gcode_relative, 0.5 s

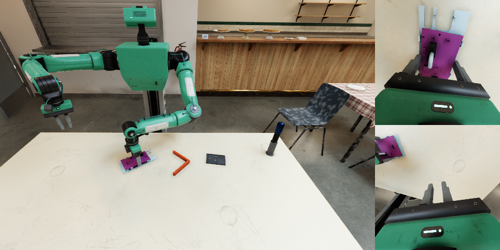R 611 -302 1033, 0 0 -100, 53 -85 0, 22. L 583 -9 784, 1 0 -100, 82 57 1, 85. Base. Camera 1297 273 1510, -83 2 -56, 1 100 1

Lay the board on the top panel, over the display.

T2 G91 G1 X0.0 Y0.2 Z-0.4 A-0.1 B0.1 C0.0 S99.5
